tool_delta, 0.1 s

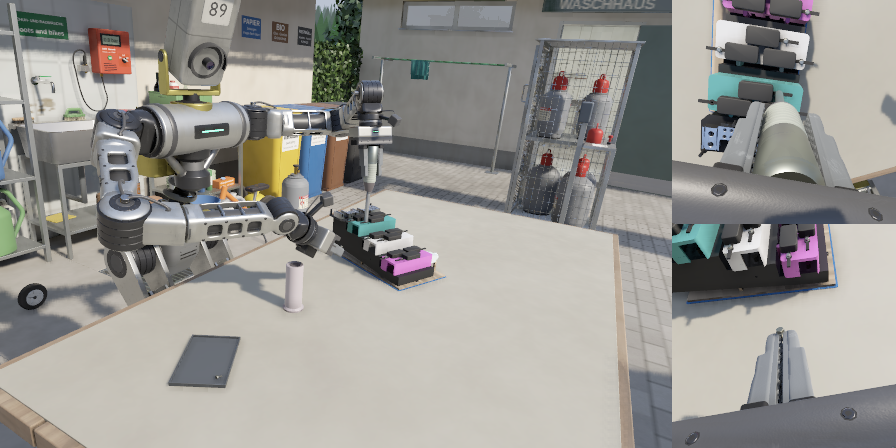R 29 407 1007, 59 56 58, 70 1 -71, 2. L 114 260 1231, 10 98 -16, -86 0 -51, 34. Base. Camera 526, 2 32 95, 100 -7 0

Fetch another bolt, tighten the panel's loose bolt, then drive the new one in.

R500500501500500500499 L499500503499499500490 B500500500
